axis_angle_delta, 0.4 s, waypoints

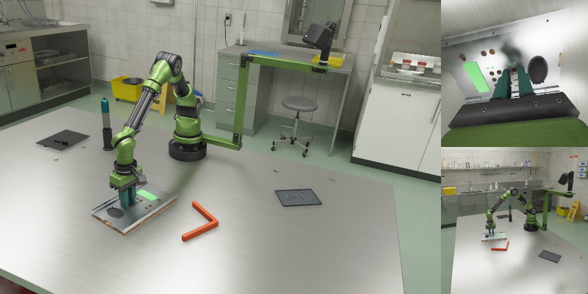R 458 18 28, -1 0 -100, 98 -22 -1, 20. Camera 1200 601 703, -84 -31 -44, -38 92 7

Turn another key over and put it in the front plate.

position: 0.0 0.0 1.6; rotation: 0.04 0.02 1.00 0.5; gripper: 3.0
